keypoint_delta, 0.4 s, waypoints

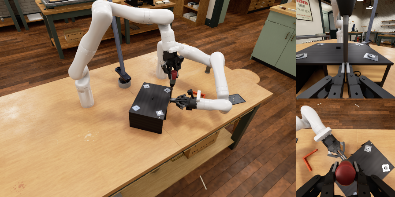R 158 609 897, 21 92 -32, -83 0 -55, 36. L 180 799 889, -96 10 28, 28 0 96, 3. Camera 932, 1 66 75, 100 -2 0

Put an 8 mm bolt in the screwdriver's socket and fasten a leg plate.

R500496501492499493508499504 L499500500499498496502498504
